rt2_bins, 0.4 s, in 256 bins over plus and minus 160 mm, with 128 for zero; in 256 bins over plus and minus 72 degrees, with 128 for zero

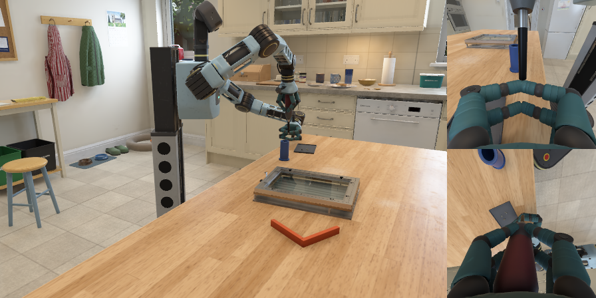R 450 116 211, 9 18 -98, -77 64 5, 6, tips 19 -11 129, 19 12 128, -19 10 128, -19 -11 129. L 459 139 63, -36 -90 -24, -93 37 0, 0, tips 19 3 107, 19 -4 108, -19 -5 108, -19 5 108. Base. Camera 198 -1501 485, -4 96 -28, 100 3 -1

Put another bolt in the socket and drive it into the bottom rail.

0 128 128 128 128 129 122 255 128 128 128 128 129 128 128 128 128 128 128 128 128 128 128 128 128 128 255 128 128 128 130 128 129 128 128 128 128 128 128 128 128 128
